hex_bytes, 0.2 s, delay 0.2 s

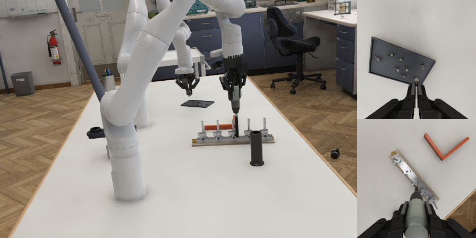R 168 423 1523, 0 100 0, 74 0 67, 32. L 0 554 2117, 4 97 25, -99 0 16, 3. Camera 623, -3 31 95, 100 10 0

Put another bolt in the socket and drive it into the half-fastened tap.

7FB8007FA800800800BDB800800800800800800FFF
